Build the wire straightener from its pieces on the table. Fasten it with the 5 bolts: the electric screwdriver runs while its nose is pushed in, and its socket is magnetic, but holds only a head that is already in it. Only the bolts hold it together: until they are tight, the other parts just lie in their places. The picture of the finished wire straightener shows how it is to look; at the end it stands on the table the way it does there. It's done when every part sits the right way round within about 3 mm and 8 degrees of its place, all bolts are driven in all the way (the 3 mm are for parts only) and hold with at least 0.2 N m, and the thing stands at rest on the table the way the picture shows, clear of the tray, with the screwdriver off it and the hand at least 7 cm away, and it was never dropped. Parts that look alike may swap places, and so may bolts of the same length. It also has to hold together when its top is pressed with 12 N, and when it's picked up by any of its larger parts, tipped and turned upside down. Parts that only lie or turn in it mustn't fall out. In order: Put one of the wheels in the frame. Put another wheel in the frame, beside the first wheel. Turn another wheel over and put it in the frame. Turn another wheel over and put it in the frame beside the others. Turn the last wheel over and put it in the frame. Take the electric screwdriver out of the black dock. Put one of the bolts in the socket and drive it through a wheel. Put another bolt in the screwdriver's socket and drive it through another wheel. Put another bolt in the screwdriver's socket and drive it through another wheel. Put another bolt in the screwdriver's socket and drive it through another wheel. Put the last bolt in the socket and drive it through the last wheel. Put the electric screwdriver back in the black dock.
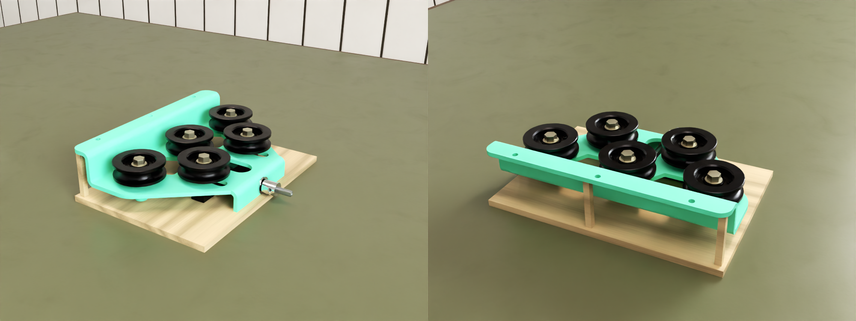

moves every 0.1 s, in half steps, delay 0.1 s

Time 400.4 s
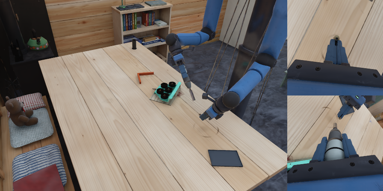C536 R565660509534571438471445421036e608625594 L584697471467584543573494568004e659625498

R507516486500502500500 L496492533504526512500
R505508491 L498494523504518508500
R504504495 L499496515502512505500
R503500499 L500498506500506504500
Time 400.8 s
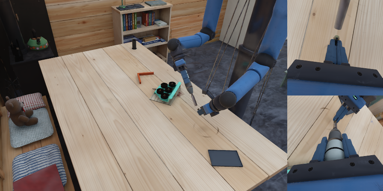C536 R567665505533571438470446422036e608625593 L583695478469579553586500551004e658625497

hold
R500498500 L500500500500500500500
hold
L500496500
hold
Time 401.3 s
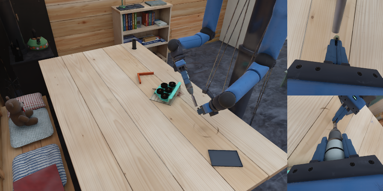C536 R567665504533571438470446422036e608625593 L583695479469578554587501549004e658625497

hold
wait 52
R502498501
R509500499
R514502497
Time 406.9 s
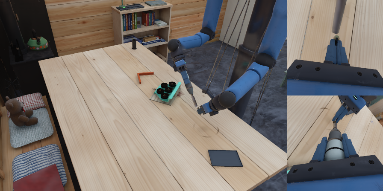C536 R567665504533571438470446422036e608625593 L583695479469578554587501549004e658625497

R511502498
R505500498
R503498499
R503498499
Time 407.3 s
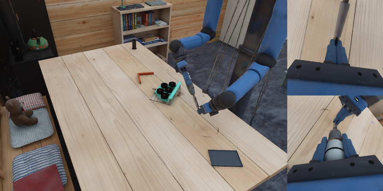C536 R569666504533571438470446422036e609625594 L583695479469578554587501549004e658625497

R501500498
hold
R500500500
R500500500498500499500
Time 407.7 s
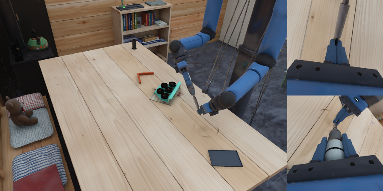C536 R569666503534571438470446422036e609625594 L583695479469579554587501549004e658625497

hold
R503498499
hold
R503498499
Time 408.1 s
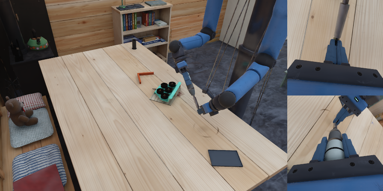C536 R569666503534571438470445422036e609625594 L583695479469579554587501549004e658625497

hold
R503500499497496501500
R500500500494486511500
R500500500489478519500
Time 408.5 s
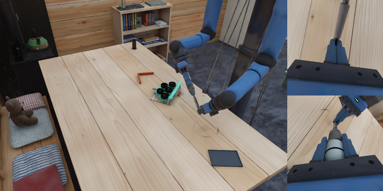C536 R570666503534571438471445422036e609625594 L583695479469579554587501549004e658625497

R500500500487474523500
R502500501487474523500
R502500501487474523500
R502500501487474523500
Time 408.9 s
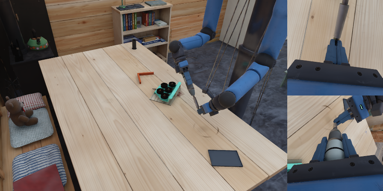C536 R569667503534571438499434425036e609625594 L583695479469579554587501549004e658625497

R500498500487472523500
R500498500487472523500
R500498500488474521500
R500496500490474522500
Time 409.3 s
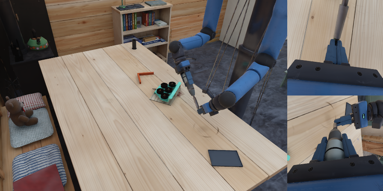C536 R569667503534570438526429434036e609625594 L583695479469578554587501549004e658625497

R500496500489474524500
R502498501487474523500
R502498501487474523500
R500498500487472523500
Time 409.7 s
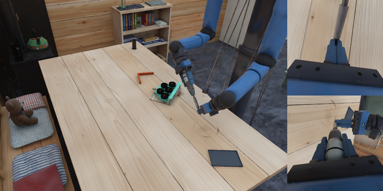C536 R569667503534571438551431449036e609625593 L583695479469578554587501549004e658625497

R499498502487472523500
R499498502488474521500
R501498503488474521500
R502498501487474523500
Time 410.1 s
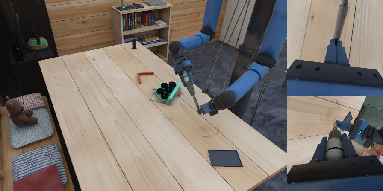C536 R569667503534571438571437468036e608625593 L583695479469578554587501549004e658625497

R502498501487474523500
R501498503490476520500
R502498501494486511500
R502500501
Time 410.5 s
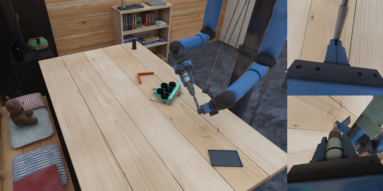C536 R569667503534571438584448487036e609625593 L583695479469578554587501549004e658625497

R503500499500498500500
R503502499
hold
hold
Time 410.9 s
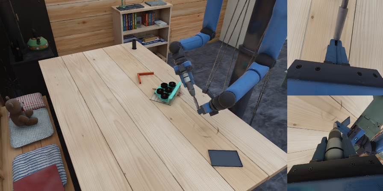C536 R570668503534570438585448488036e609625593 L583695479469579554587501548004e658625497

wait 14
L500500500500500500515
hold
L500500500
hold
hold
hold
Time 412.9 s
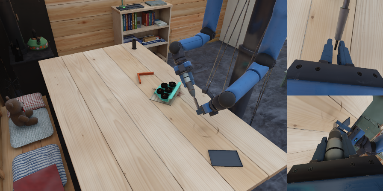C536 R570668503535571438585448488036e609625593 L582695479469579554587501548019e658625497

hold
hold
R500496500
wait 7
R499496502 L502498501
R498490506 L505488493
R495482513 L508476484
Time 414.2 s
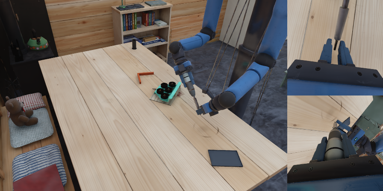C536 R570668503534571438585448488036e608625593 L583695479469579554587501548019e658625497

R493476519 L514460473
R490472522 L519446466
R490478520 L520444463
R493486514 L520448465
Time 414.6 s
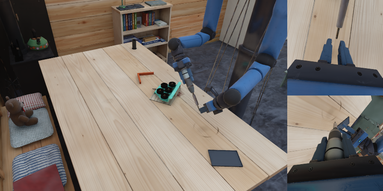C536 R568663507534571438585448488036e609625594 L586686473469579554587501549019e659625497

R497492508 L514460473
R499496502 L508476484
L505490493
L503496499
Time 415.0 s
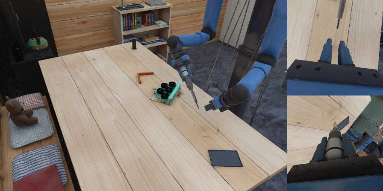C536 R567661509534571438585448488036e609625594 L589678467469579554587501549019e659625496

hold
hold
L500500500
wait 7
B500497500
